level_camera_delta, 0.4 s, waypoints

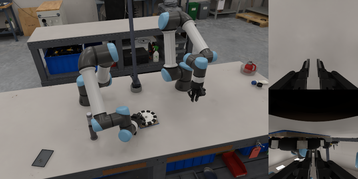R 3 905 1004, 31 30 90, -95 2 32, 6. L 391 809 1066, -1 100 0, -98 -1 -20, 20. Camera 958, -2 56 83, 100 4 0

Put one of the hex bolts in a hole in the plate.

R500502500500500500499 L500500500500498500500
